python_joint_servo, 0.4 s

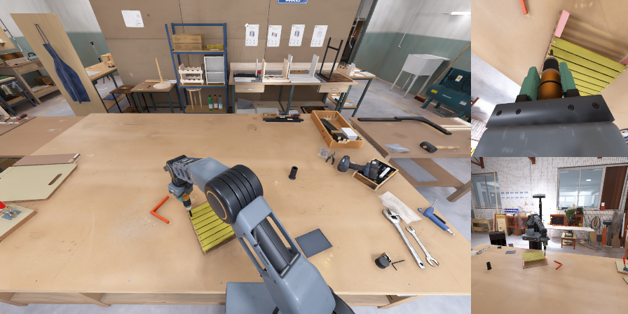R joints -42 49 72 4 51 160, 496 406 1002, 8 14 -99, 87 -49 0, 35. Torso joints 583. Base. Camera 25 167 1620, 76 1 -65, 1 -100 0
arm.servo_j([-0.734, 0.847, 1.256, 0.067, 0.887, 2.784])
arm.gripper.move(0.035)
torso.move(0.583)
base.move(0.000, 0.000, 0.000)

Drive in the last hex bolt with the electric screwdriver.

arm.servo_j([-0.733, 0.840, 1.261, 0.067, 0.888, 2.783])
arm.gripper.move(0.024)
